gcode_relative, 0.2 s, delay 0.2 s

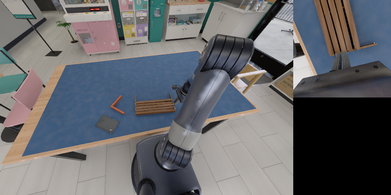R 379 -166 61, 2 28 -96, 100 -9 0, 6. Base. Camera 13 138 687, 59 -12 -80, -20 -98 0

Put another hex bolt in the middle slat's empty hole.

G91 G1 X0.1 Y-1.7 Z-4.3 A0.0 B0.0 C0.0 S5.0
